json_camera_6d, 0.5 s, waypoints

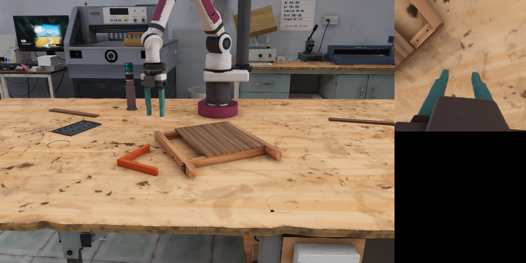R -148 -67 1160, 1 95 32, -93 -11 36, 40. Camera 384, -1 -94 -33
{"arm": {"position": [-0.148, -0.067, 1.160], "rotation": [-0.378, 0.300, -0.876, -0.926, -0.111, 0.361], "gripper": 0.040}}

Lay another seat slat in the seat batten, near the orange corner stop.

{"arm": {"position": [-0.270, -0.088, 1.235], "rotation": [-0.831, 0.185, -0.525, -0.557, -0.271, 0.785], "gripper": 0.040}}
